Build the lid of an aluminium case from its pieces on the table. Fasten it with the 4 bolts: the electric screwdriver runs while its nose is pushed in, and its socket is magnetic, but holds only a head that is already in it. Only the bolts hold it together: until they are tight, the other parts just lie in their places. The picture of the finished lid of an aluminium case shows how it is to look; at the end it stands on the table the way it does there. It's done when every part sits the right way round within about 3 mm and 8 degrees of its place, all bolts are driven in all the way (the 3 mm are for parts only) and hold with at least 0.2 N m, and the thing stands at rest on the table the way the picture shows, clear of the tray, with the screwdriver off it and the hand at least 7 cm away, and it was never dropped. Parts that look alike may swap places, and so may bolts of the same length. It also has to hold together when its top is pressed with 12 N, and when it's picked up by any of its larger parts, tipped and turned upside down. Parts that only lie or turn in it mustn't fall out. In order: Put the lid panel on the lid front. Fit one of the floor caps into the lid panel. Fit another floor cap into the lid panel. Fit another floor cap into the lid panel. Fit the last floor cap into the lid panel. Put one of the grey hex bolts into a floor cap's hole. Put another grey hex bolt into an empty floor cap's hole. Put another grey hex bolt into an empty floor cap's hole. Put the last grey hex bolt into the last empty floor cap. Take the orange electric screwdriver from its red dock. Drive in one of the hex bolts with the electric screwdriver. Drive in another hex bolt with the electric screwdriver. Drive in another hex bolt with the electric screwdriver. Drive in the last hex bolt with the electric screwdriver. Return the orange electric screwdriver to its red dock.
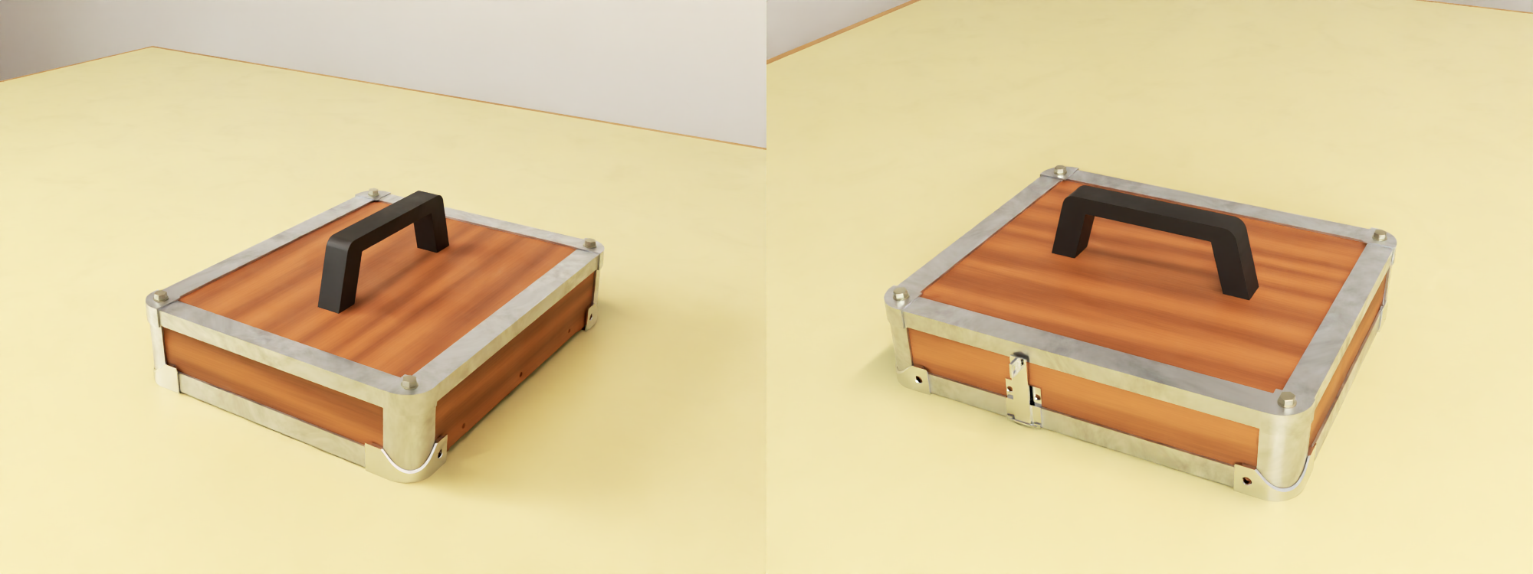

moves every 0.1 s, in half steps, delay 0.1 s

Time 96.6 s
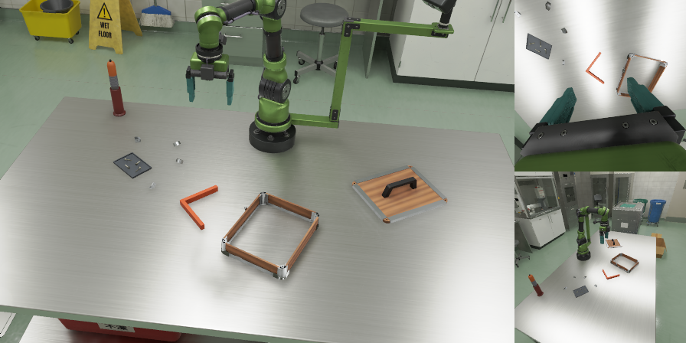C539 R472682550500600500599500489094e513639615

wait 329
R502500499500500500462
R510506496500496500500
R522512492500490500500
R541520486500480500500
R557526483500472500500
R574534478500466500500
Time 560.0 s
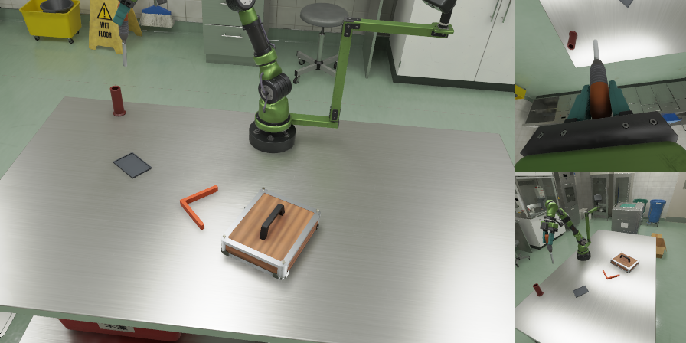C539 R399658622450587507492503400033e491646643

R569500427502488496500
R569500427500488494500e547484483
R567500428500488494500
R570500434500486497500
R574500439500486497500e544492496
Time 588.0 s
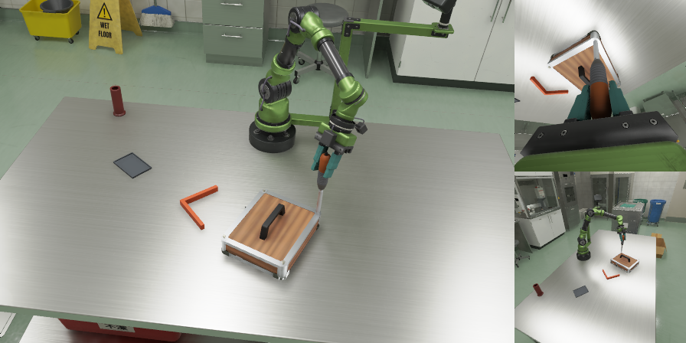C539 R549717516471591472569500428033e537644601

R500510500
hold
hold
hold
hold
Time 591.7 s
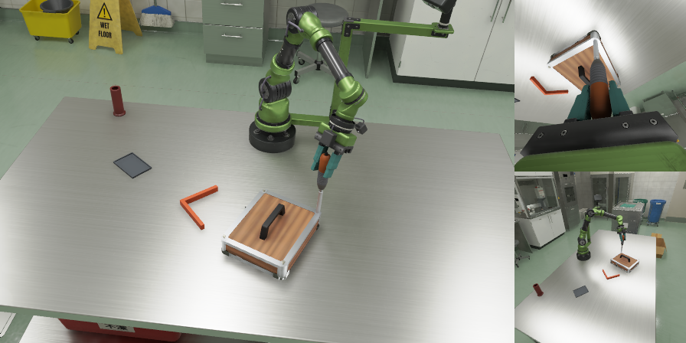C539 R549717516471591472569500428033e536644600

R501498502
R501496502
R500494500
R497494500
hold
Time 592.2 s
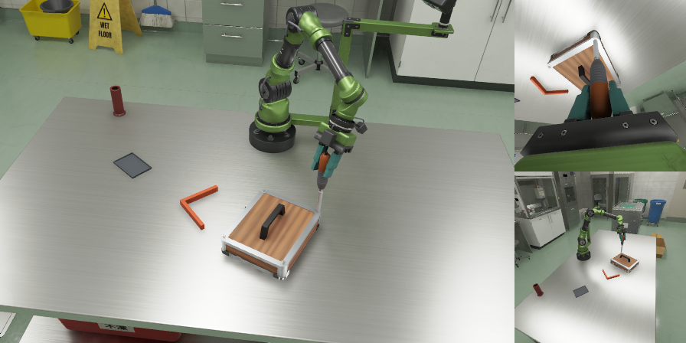C539 R549716516471591472569500428033e536644601

R497492500
R500492500
R504494502
R504496502
R500496500
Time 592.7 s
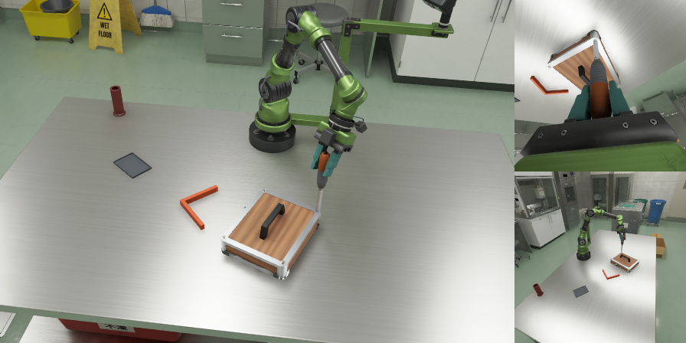C539 R548716516470591472569500428033e535644601

R497494500
R497492500
hold
hold
R500496500
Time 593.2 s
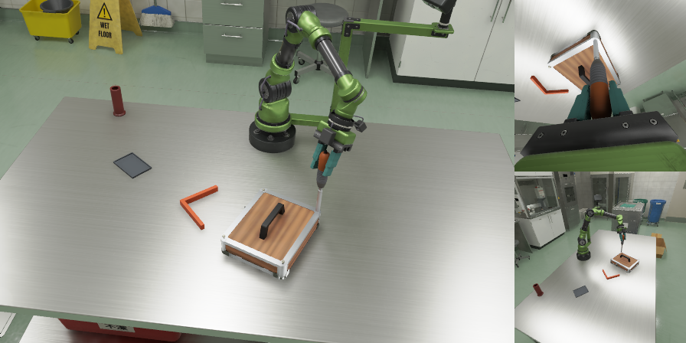C539 R548715516471592472569500428033e535643601

hold
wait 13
R497500500
hold
R497498497
hold
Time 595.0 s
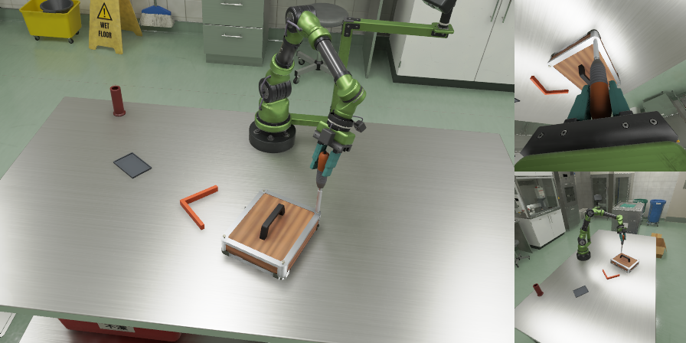C539 R548715515471592472569500428033e535643601

R502502499
R504500502
R504498505
R501496504
R498496501
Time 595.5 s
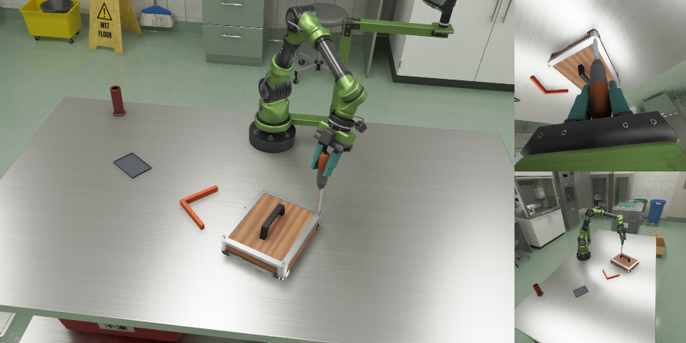C539 R548715515471591472569500428033e535644601

R499496498
R499496498
hold
hold
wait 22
R500494500
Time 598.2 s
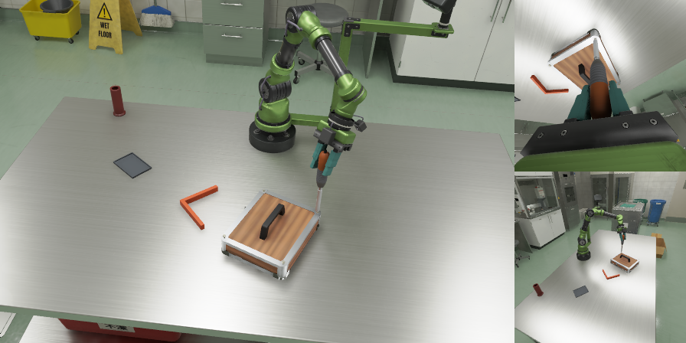C539 R548715515471591472569500428033e535643601

R499488498
R495484491
R487482479
R477484464
R467488452
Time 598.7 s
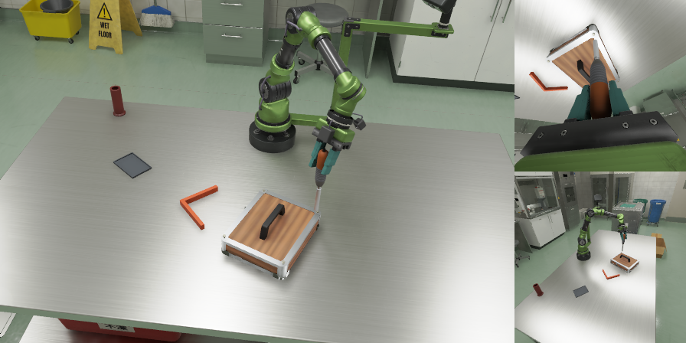C539 R546711512471592472569500428033e535644600

R459492438
R453496424
R449500417
R449502417
R452502420
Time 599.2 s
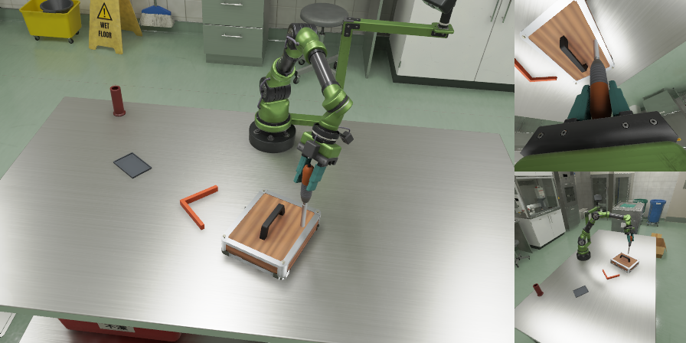C539 R534711493471592473569500428033e535650587

R454500423
R458500430
R466500439
R478498456
R485496471
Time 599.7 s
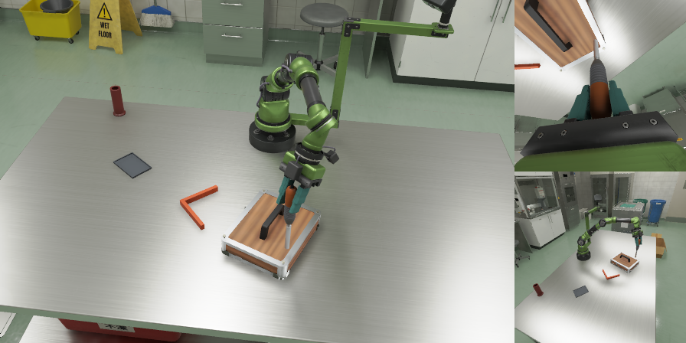C539 R523711474471592473569500428033e532665568

R490496485
R496498495
hold
hold
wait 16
R501504492
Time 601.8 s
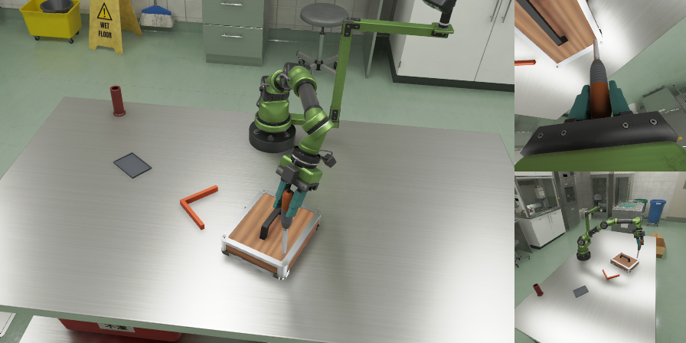C539 R521711472471591472569500428033e531670564

R500510484
R499512480
R500510479
R500512484
R499512490
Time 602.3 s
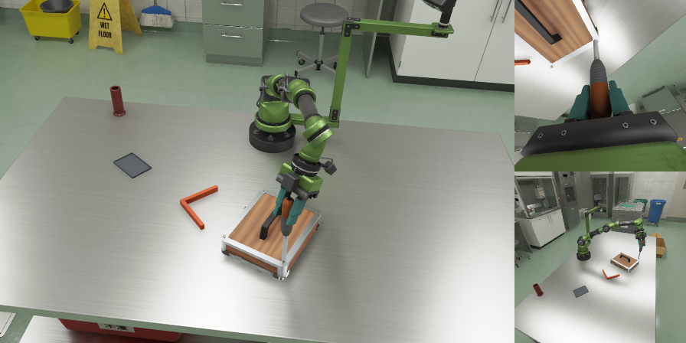C539 R521714467471591472569500428033e531678559

R500510494
R503514497
R503514500
hold
hold
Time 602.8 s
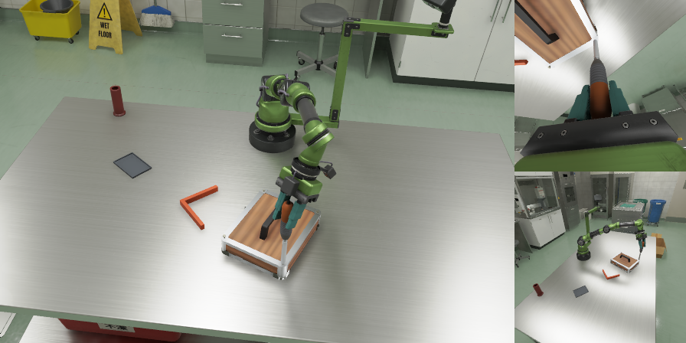C539 R521715466470591472569500428033e531680558

R502510499
hold
R502510499
R502512499
hold
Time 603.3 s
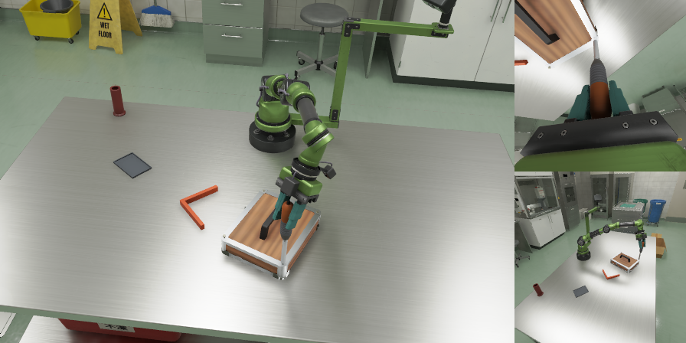C539 R521716466470591472569500428033e531679558

hold
R502512499
hold
R502512499
hold
